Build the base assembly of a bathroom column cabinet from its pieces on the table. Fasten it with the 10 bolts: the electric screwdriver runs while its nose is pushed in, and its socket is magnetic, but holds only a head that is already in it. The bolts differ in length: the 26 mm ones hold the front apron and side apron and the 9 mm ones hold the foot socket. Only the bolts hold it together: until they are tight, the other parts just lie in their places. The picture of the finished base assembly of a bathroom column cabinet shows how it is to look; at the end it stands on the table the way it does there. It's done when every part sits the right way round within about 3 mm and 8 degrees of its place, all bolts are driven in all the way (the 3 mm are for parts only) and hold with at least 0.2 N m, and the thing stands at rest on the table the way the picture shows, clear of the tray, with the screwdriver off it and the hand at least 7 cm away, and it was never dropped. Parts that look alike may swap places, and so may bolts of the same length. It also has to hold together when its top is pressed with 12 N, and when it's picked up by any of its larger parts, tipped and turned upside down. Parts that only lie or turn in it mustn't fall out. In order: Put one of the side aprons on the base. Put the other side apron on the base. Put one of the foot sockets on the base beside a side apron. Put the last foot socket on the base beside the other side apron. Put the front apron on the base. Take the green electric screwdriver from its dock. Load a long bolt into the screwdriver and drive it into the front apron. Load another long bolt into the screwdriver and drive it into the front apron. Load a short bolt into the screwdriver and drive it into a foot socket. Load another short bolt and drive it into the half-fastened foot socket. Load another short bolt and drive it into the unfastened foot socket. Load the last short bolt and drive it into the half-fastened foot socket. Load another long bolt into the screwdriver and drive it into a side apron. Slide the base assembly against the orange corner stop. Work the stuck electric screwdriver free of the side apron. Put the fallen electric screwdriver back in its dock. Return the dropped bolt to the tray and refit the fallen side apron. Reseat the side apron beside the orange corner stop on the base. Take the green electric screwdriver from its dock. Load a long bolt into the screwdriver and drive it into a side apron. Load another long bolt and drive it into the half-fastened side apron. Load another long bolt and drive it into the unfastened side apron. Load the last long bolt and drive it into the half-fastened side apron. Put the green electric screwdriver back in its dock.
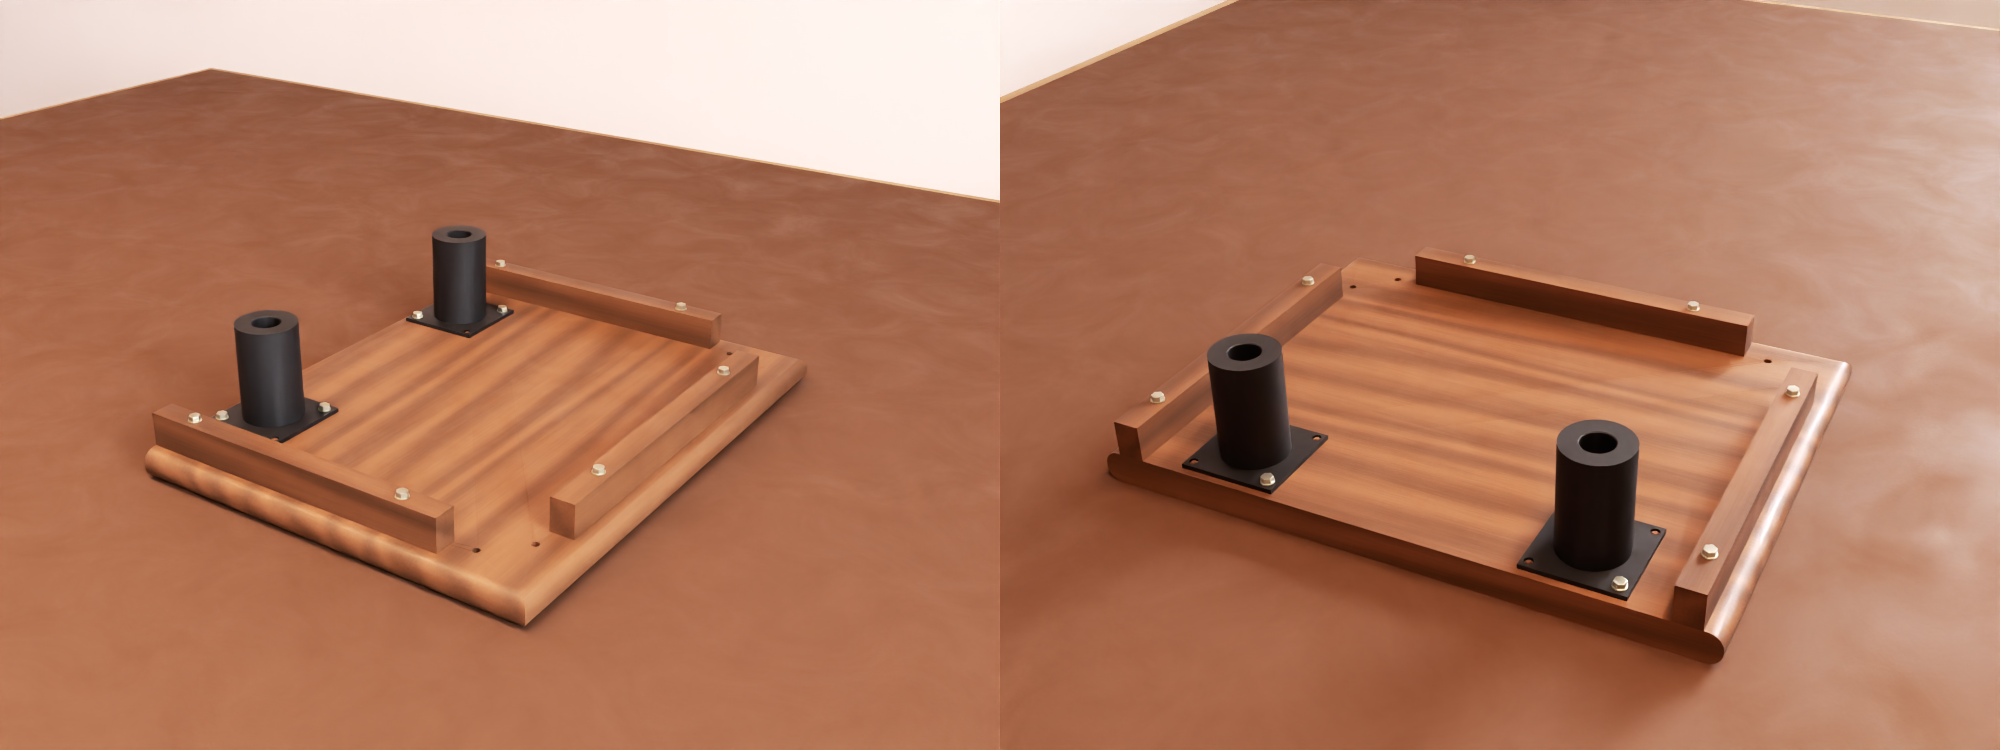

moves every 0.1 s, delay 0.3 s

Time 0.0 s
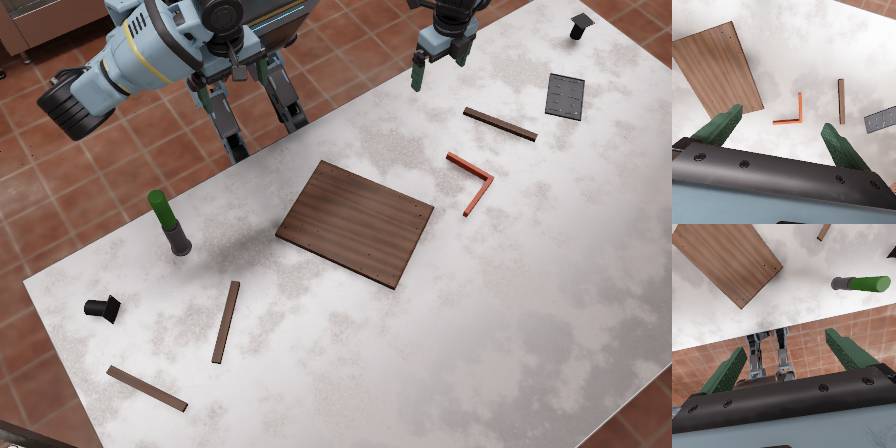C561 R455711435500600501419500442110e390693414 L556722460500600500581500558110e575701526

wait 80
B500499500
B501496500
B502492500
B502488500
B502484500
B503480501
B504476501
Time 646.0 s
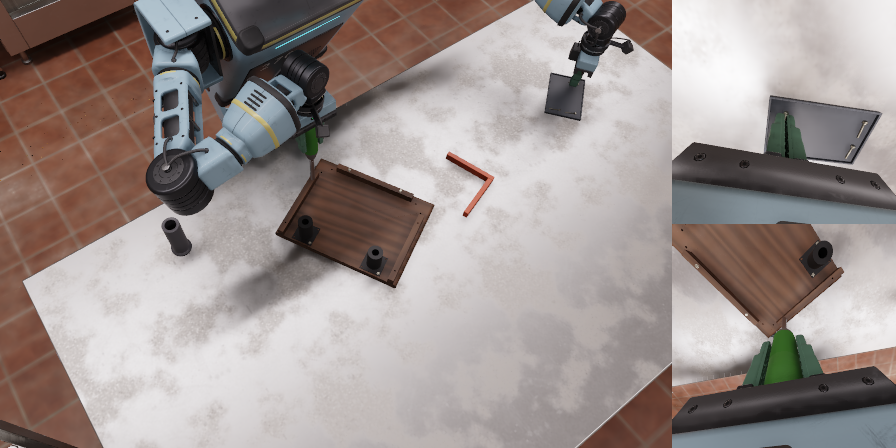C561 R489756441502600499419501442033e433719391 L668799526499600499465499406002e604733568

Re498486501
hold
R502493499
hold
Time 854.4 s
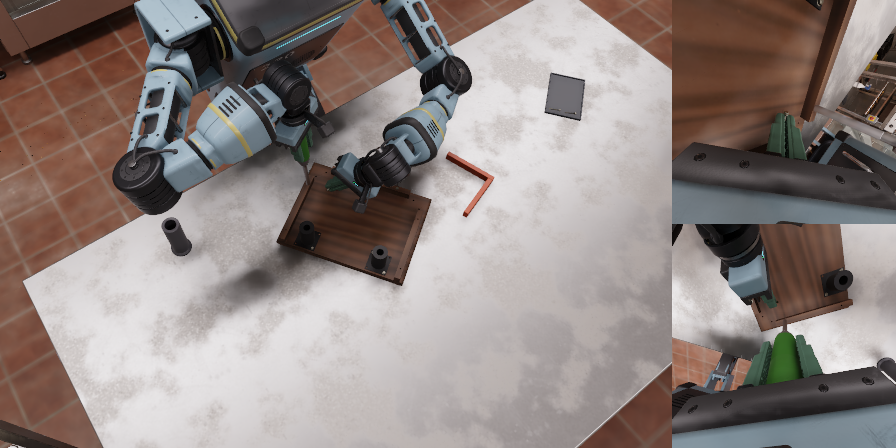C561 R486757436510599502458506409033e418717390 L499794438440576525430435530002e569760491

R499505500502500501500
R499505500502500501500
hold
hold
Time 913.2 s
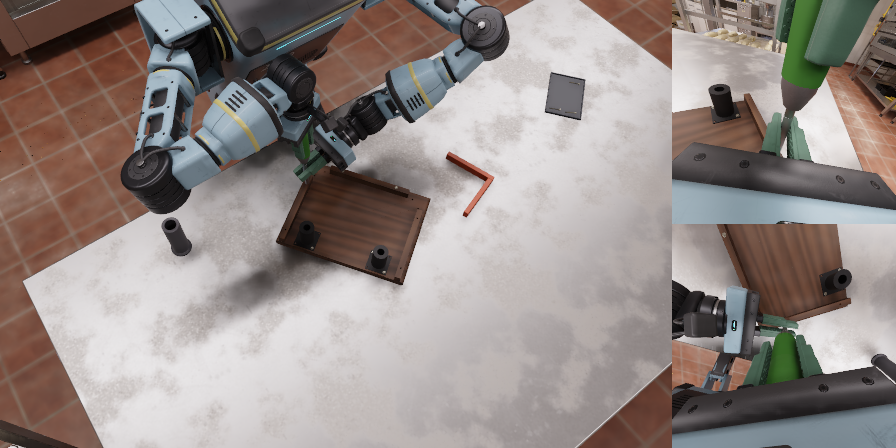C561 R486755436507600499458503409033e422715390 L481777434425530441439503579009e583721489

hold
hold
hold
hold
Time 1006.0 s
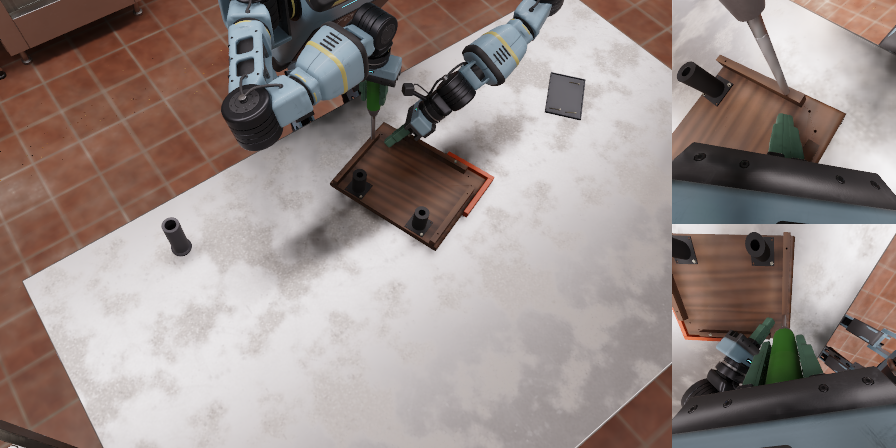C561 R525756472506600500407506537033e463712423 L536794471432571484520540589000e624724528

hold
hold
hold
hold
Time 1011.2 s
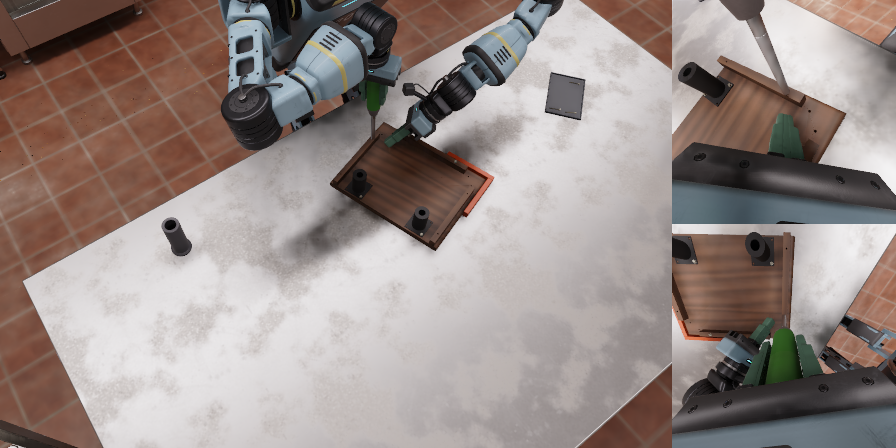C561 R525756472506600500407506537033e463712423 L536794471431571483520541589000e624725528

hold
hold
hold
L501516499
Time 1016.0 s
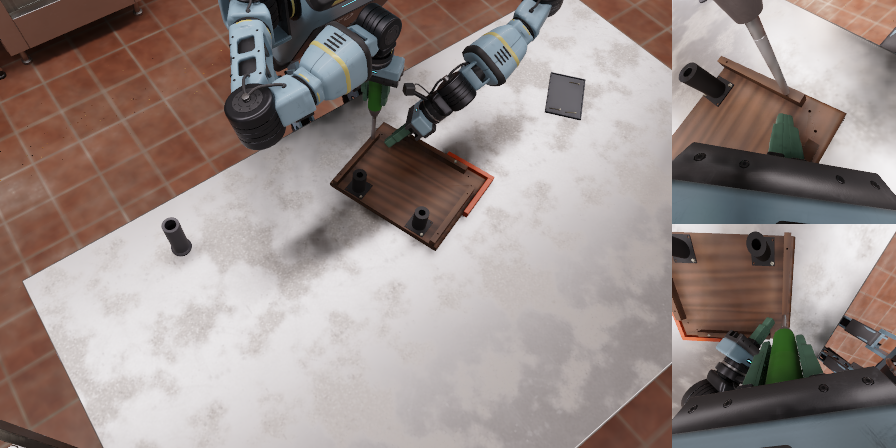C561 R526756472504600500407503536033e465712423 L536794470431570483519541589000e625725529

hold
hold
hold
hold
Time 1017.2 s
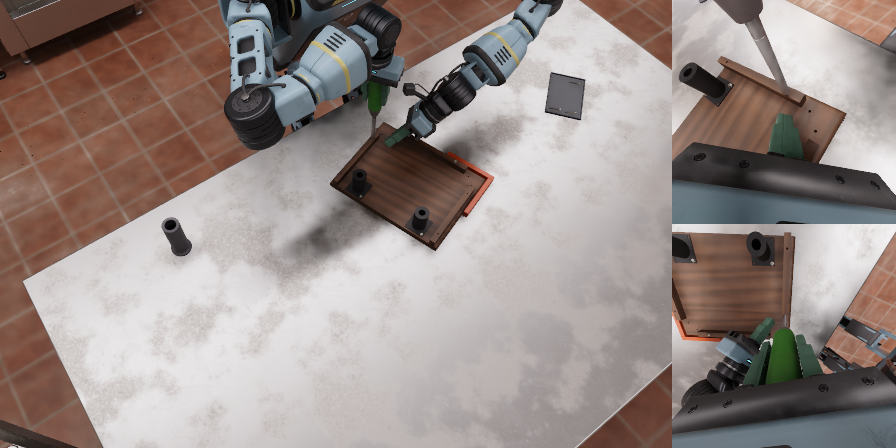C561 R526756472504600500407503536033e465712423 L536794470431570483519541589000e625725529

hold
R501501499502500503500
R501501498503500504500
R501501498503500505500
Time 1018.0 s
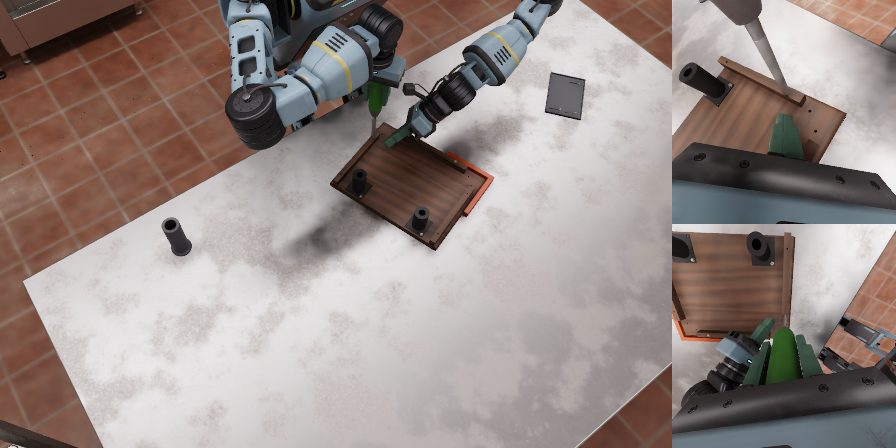C561 R526756472503600501407502536033e466712423 L536794470431570483520541589000e625725529

hold
hold
hold
hold
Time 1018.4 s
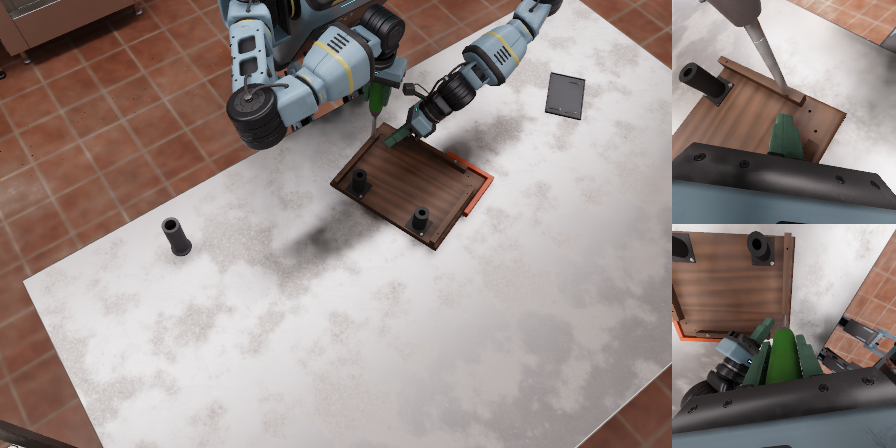C561 R526756472502600501407501536033e466712423 L536794470431570483520541589000e625725529

hold
hold
hold
hold
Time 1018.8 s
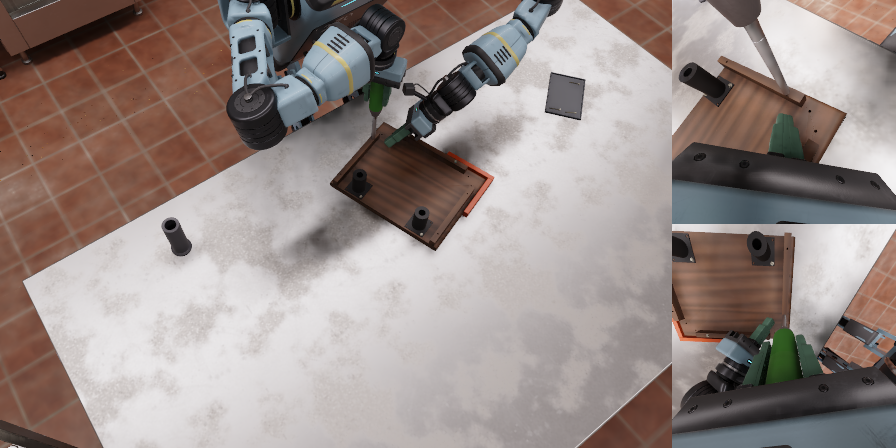C561 R526756472502600501407501536033e466713423 L536794470431570483520541589000e625725529

hold
hold
hold
hold
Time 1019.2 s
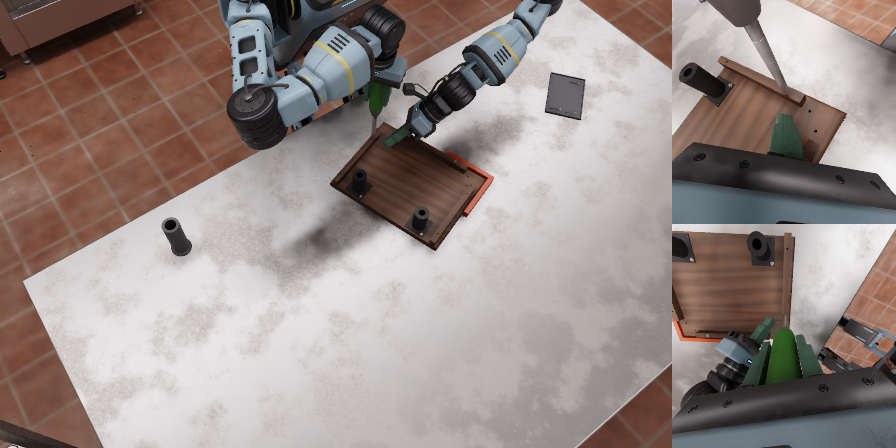C561 R526756472502600501407501536033e466712423 L536794470431570483520541589000e625725529

hold
hold
hold
hold
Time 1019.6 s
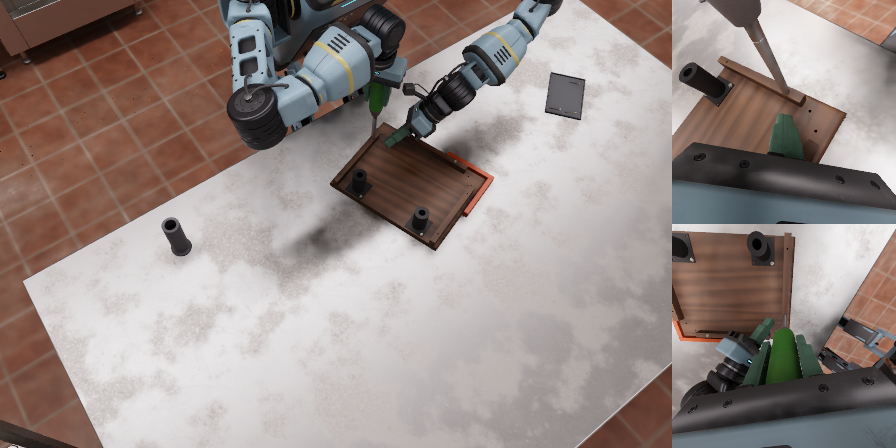C561 R526756472502600501407501536033e466712423 L536794470431570483520541589000e625725529

hold
hold
hold
hold
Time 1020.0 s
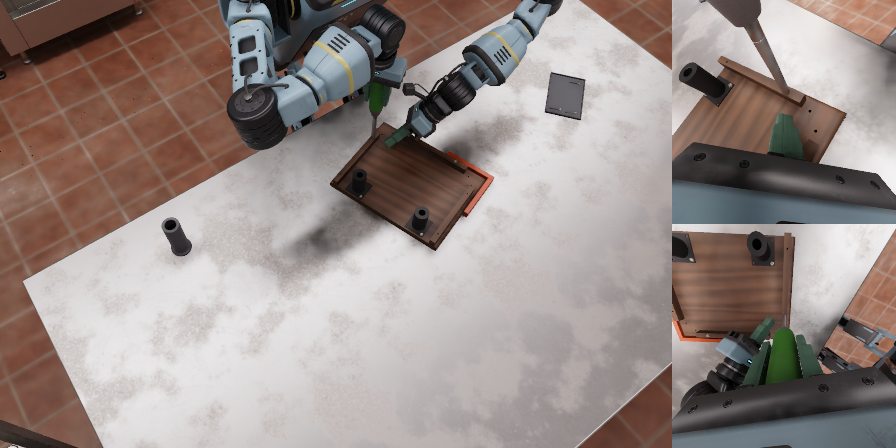C561 R526756472502600501407501536033e466712423 L536794470431570483520541589000e625725529

hold
hold
hold
hold
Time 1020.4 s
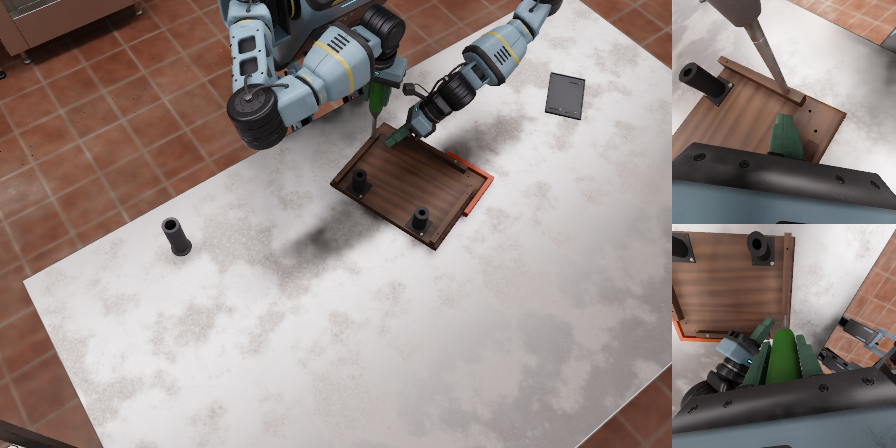C561 R526756472502600501407501536033e466712423 L536794470431570483520541589000e625725529

hold
hold
hold
hold
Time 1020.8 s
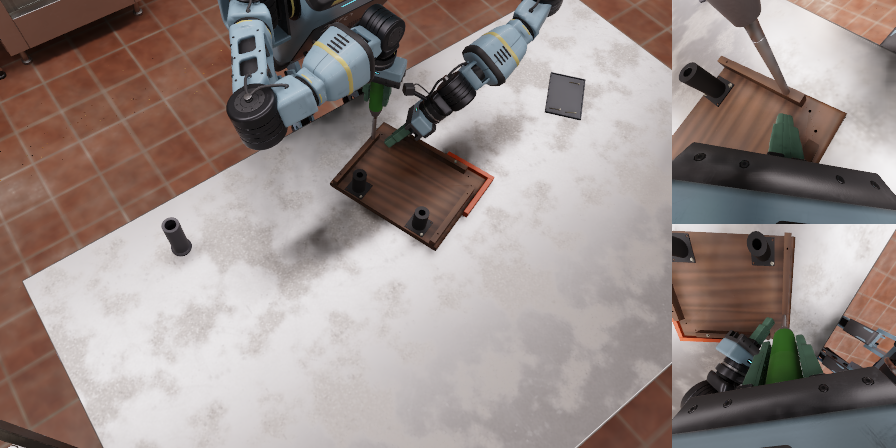C561 R526756472502600501407501536033e466712423 L536794470431570483520541589000e625725529

hold
hold
R502501498503501505500
R502501498503501506500
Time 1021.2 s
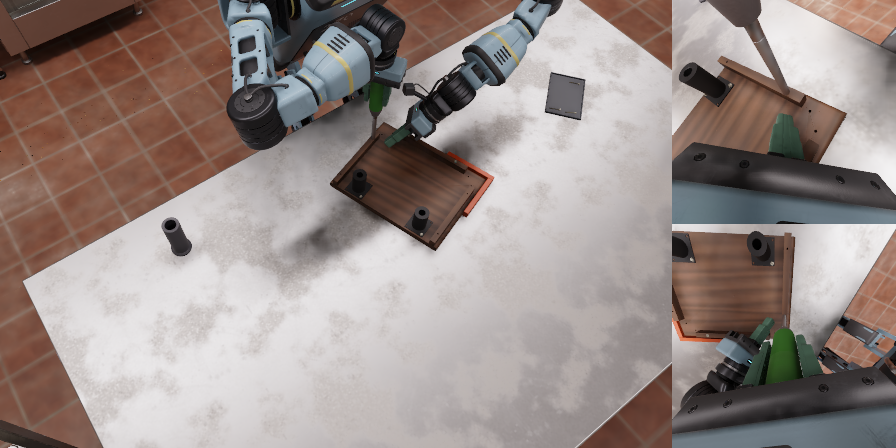C561 R526756472502600501407501536033e466712423 L536794470431570483519541589000e625725529

R502501498503500507500
R503501498504500507500
R503501498
R503501498504500508500
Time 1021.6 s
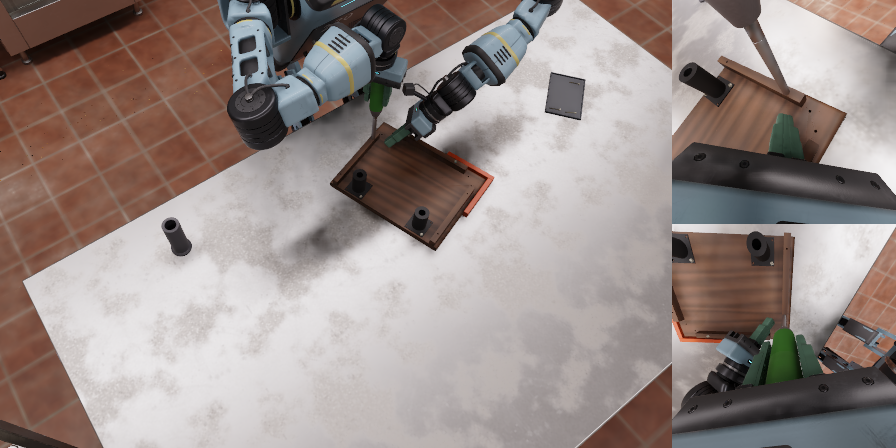C561 R527756472501600501407501536033e467712423 L536794470431570483520541589000e625725529

hold
hold
hold
hold
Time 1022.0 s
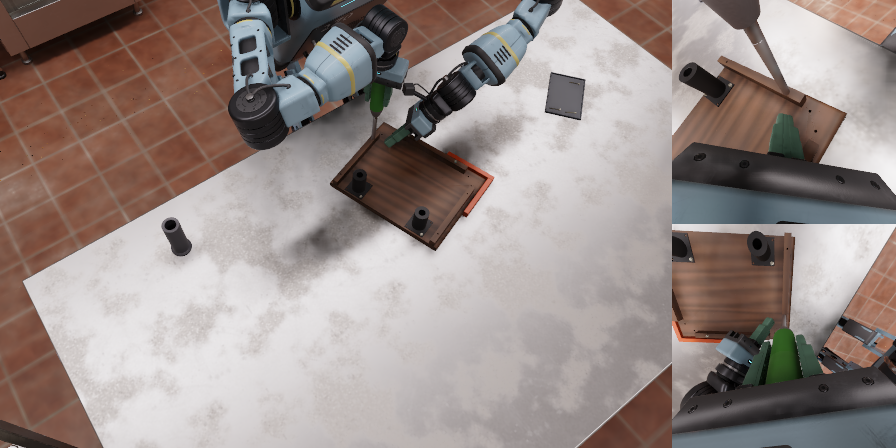C561 R527756472501600502406500535033e467713423 L536794470431570482520541589000e625725529

hold
hold
hold
hold
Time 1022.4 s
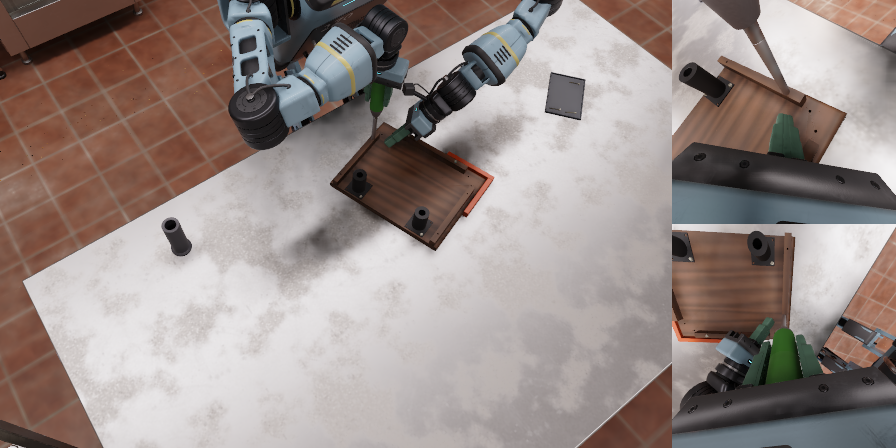C561 R527756472500600502406500535033e467713423 L536794470431570482520541589000e625725529

hold
hold
hold
hold
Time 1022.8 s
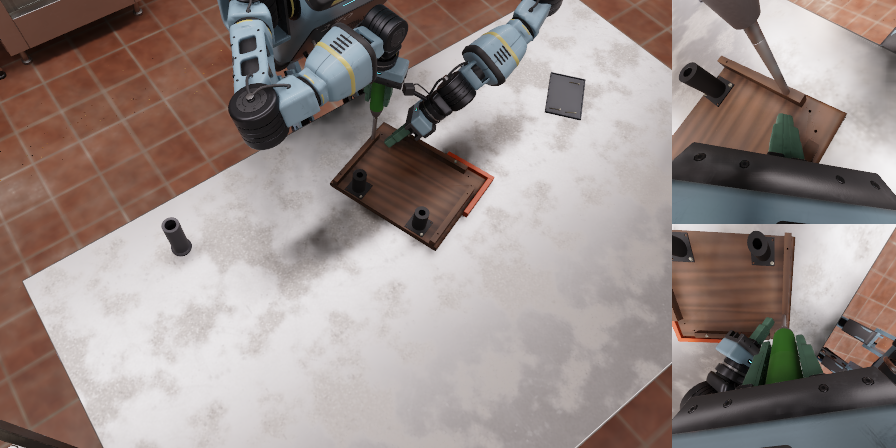C561 R527756472500600502406500535033e467713423 L536794470431570482520541589000e625725529

hold
hold
hold
hold
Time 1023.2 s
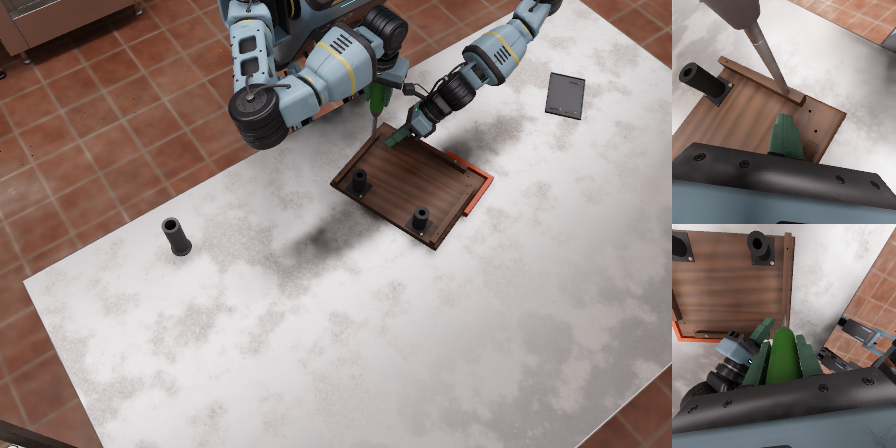C561 R527756472500600502406500535033e467713423 L536794470431570482520541589000e625725529

hold
hold
hold
hold
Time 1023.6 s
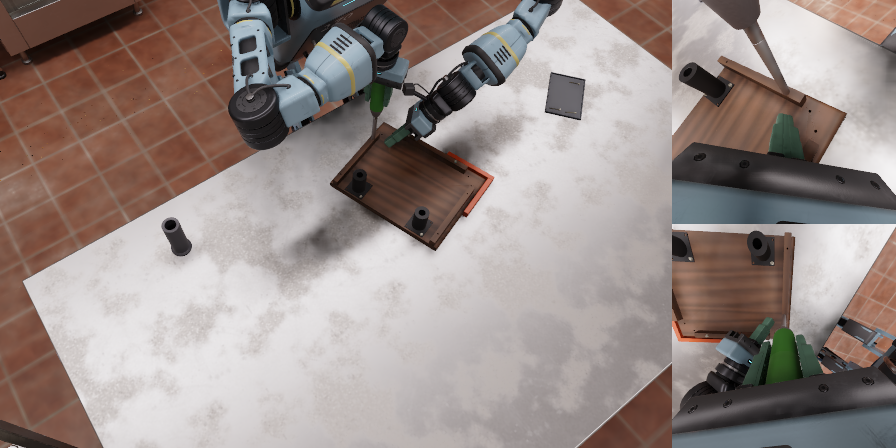C561 R527756472500600502406500535033e467713423 L536794470431570482520541589000e625725529

hold
hold
hold
hold
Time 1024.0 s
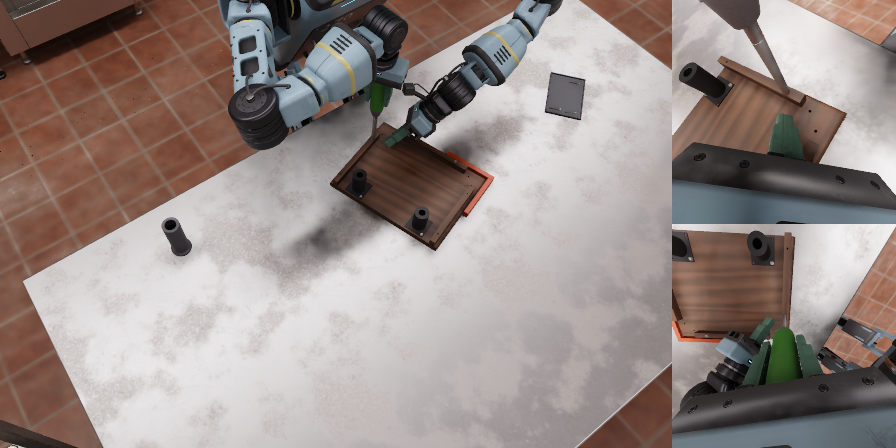C561 R527756472500600502406500535033e467713423 L536794470431570482520541589000e625725529

hold
hold
hold
hold
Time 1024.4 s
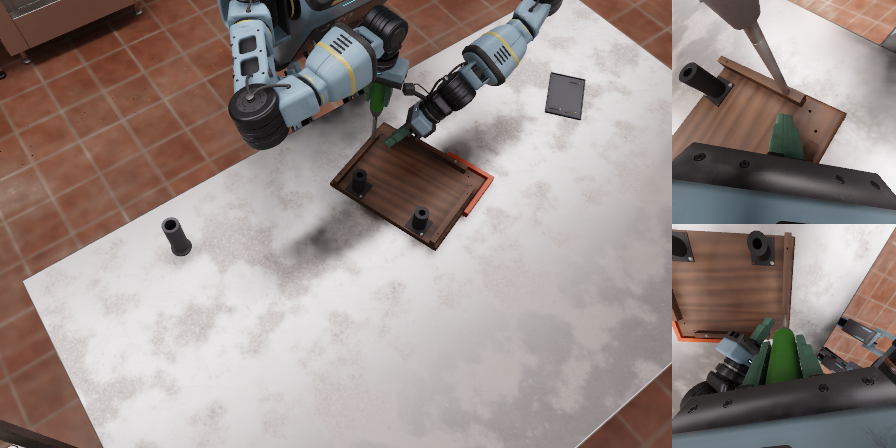C561 R527756472500600502406500535033e467713423 L536794470431570482520541589000e625725529

hold
hold
hold
hold
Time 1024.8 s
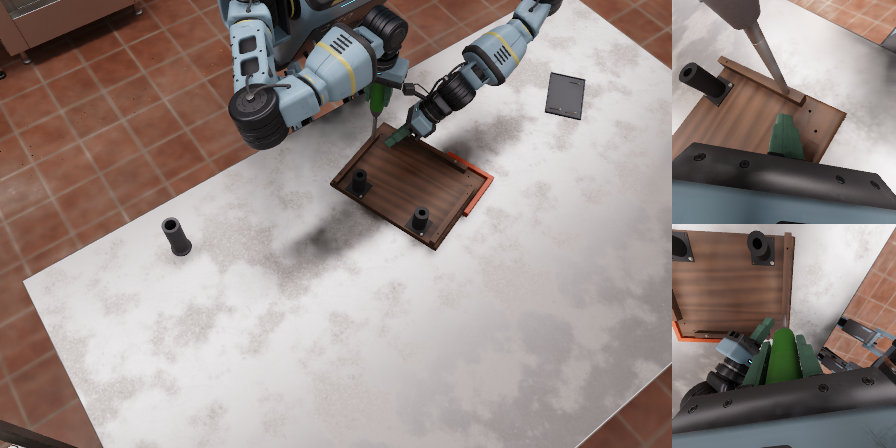C561 R527756472500600502406500535033e467713423 L536794470431570482519541589000e625725529

hold
R503501498
hold
hold
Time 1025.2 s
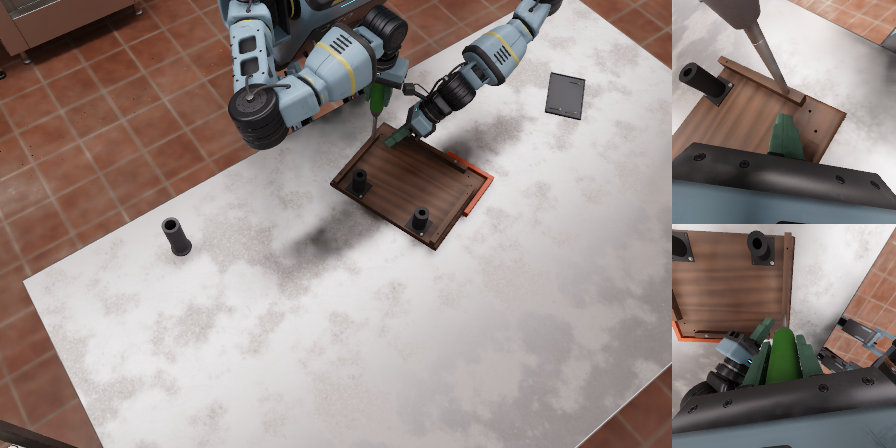C561 R527756472500600502406500535033e467713423 L536794470431570482520541589000e625725529

hold
hold
hold
hold
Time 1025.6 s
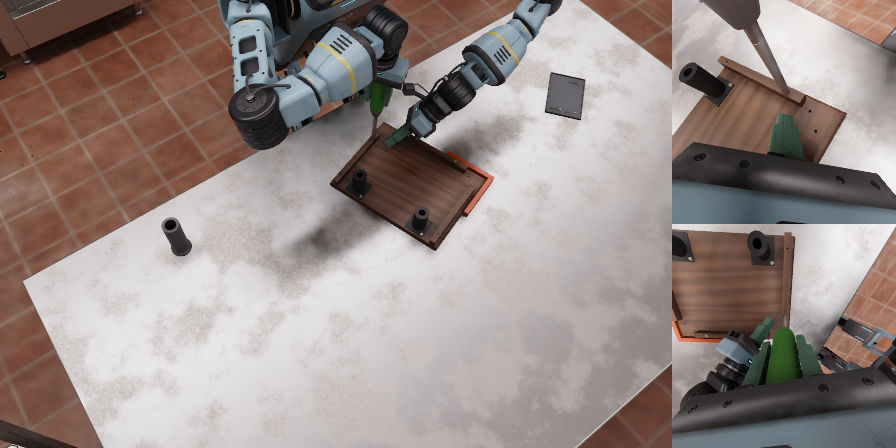C561 R527756472500600502406500535033e467713423 L536794470431570482520541589000e625725529

hold
hold
hold
hold
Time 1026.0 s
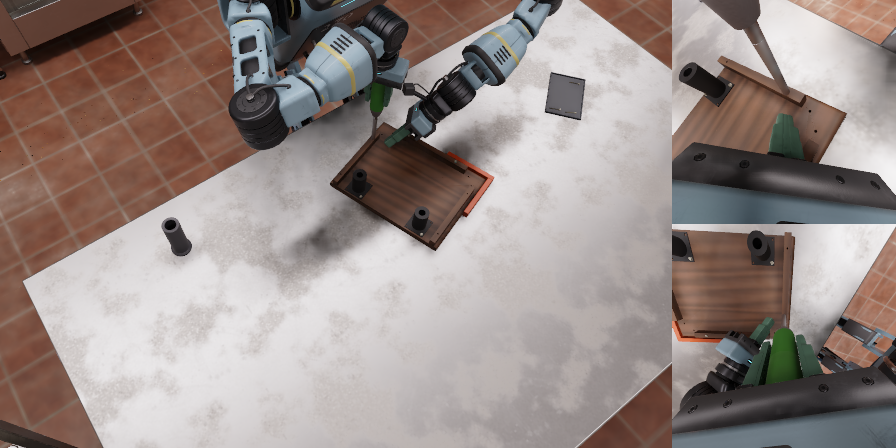C561 R527756472500600502406500535033e467713423 L536794470431570482520541589000e625725529

hold
hold
L500519500
hold
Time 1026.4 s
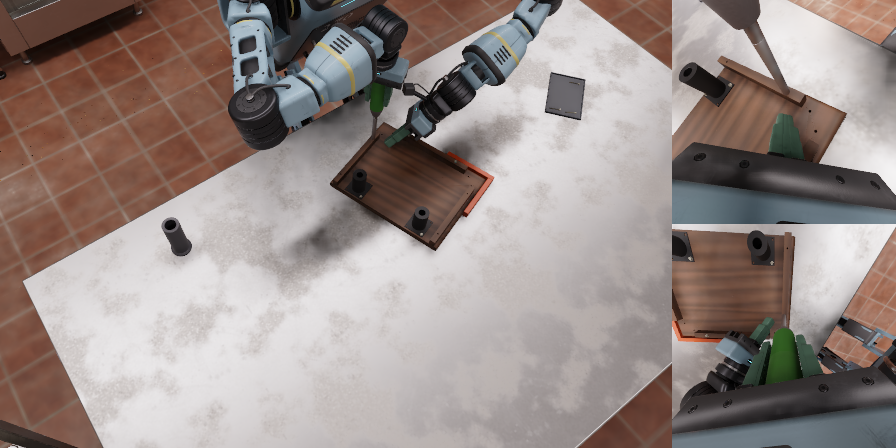C561 R527756472500600502406500535033e467713423 L536794470431570482520541589000e625725529

L500520500
hold
hold
hold
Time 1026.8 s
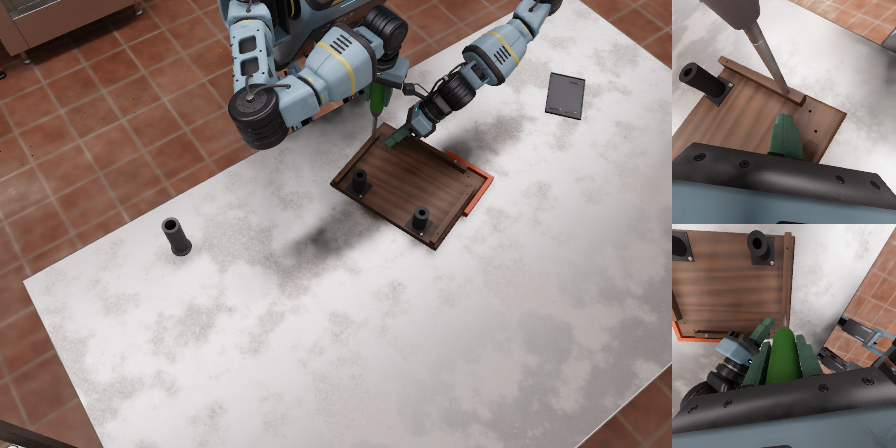C561 R527756472500600502406500535033e467713423 L536794470431570482519541589000e625725529

hold
hold
hold
hold
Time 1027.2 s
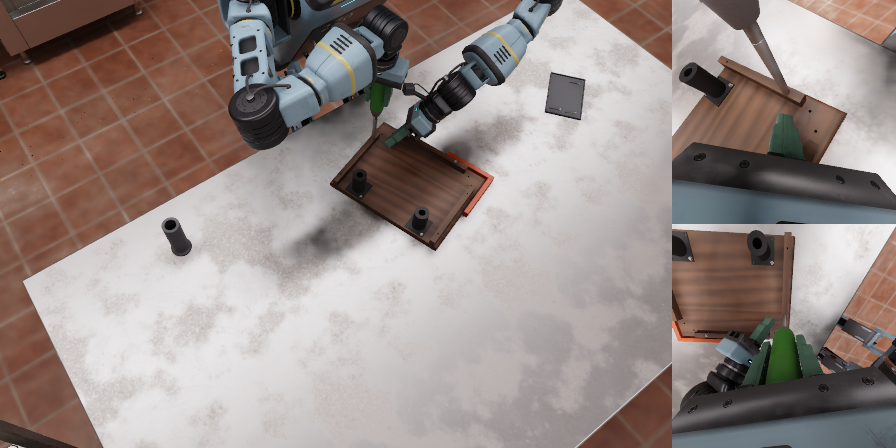C561 R527756472500600502406500535033e467713423 L536794470431570482519542589000e625725529

hold
hold
R504502498504501509500
hold
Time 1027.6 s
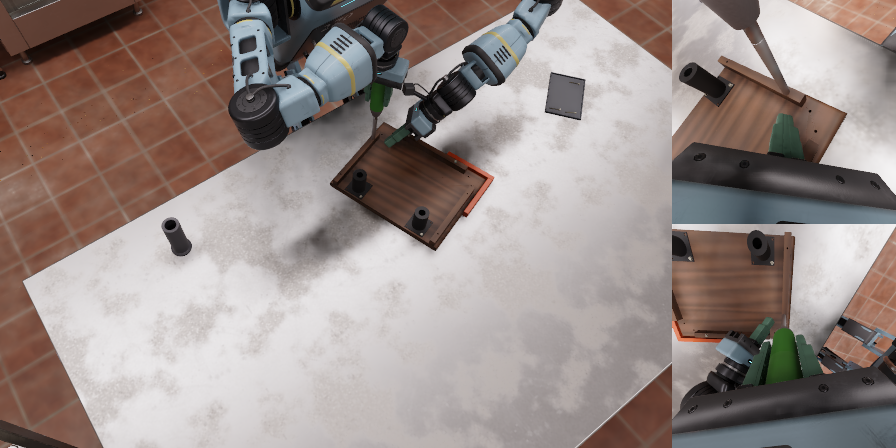C561 R527756472500600502406500535033e467713423 L536794470431570482519542589000e625725529

R504502497504501509500
R505502497504501510500
R505502497
hold
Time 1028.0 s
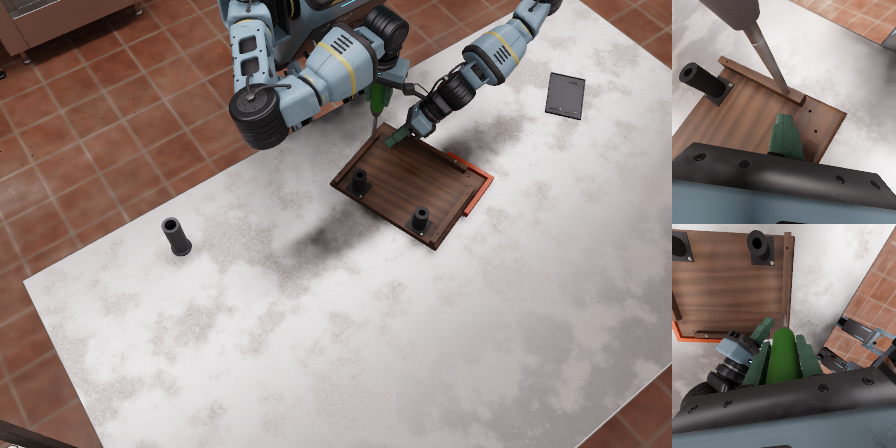C561 R527756472500600502407499536033e467713423 L536794470431570482519542589000e625725529

hold
hold
hold
hold
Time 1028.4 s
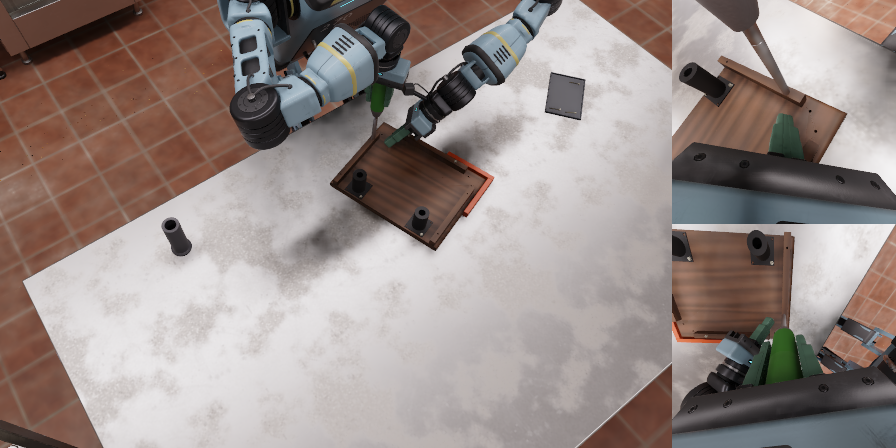C561 R527756472499600503407498536033e468713423 L536794470431570482519542589000e625725529

hold
hold
hold
hold
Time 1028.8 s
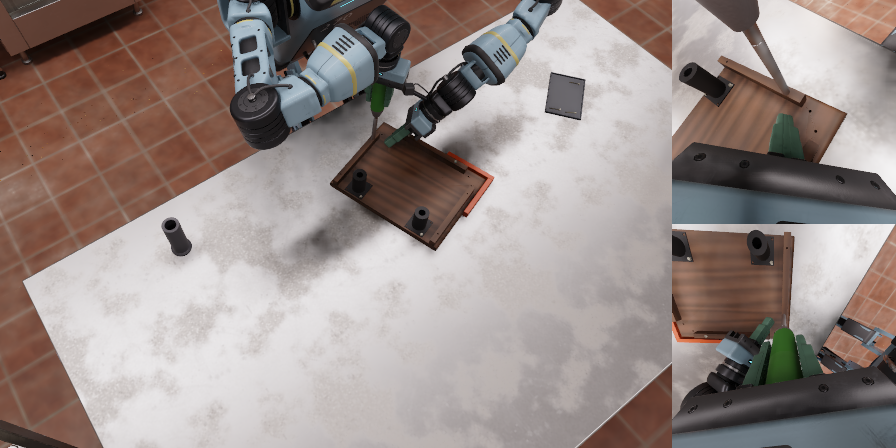C561 R527756472499600503407498536033e468713423 L536794470431570482519542589000e625725529

hold
hold
hold
hold
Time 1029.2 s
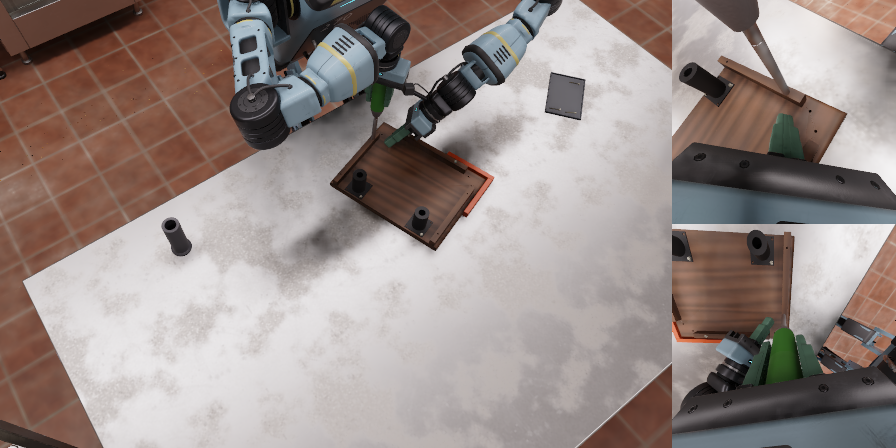C561 R527756472499600503407498536033e468713423 L536794470431570482519542589000e625725529

hold
hold
hold
hold
